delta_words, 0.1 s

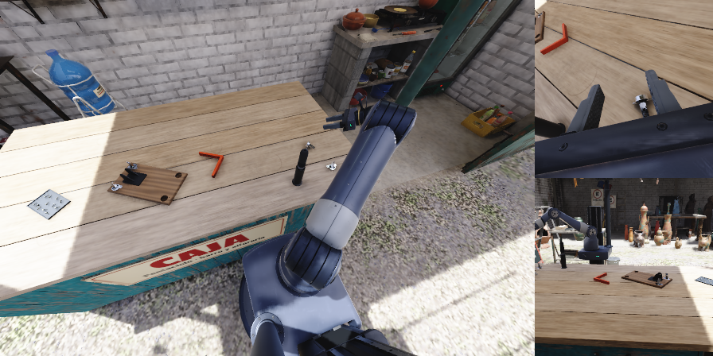R 278 535 677, -82 47 32, 40 7 92, 54. Base. Camera 1469, 0 82 57, 100 0 0

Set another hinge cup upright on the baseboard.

R right 2 down 48 near 1 tipaway 0 B500500500
